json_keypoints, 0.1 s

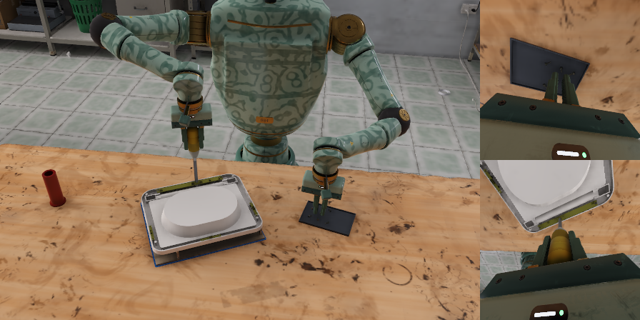R 433 -186 195, 0 0 -100, 26 -97 0, 33. L 492 190 34, 0 0 -100, -21 -98 0, 10. Base. Camera 1470 75 937, -79 -10 -60, -12 99 0
{"right": {"points": [433.6, -186.5, 314.8, 426.3, -160.7, 194.9, 440.1, -211.9, 194.7]}, "left": {"points": [492.1, 189.3, 154.0, 488.7, 175.1, 33.9, 494.9, 204.2, 34.0]}, "base": [0.0, 0.0, 0.000]}

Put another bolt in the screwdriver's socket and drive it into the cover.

{"right": {"points": [433.4, -186.3, 312.3, 430.1, -176.7, 192.3, 435.3, -196.0, 192.3]}, "left": {"points": [492.0, 189.4, 154.0, 488.6, 175.1, 34.0, 494.8, 204.4, 34.1]}, "base": [0.0, 0.1, 0.000]}
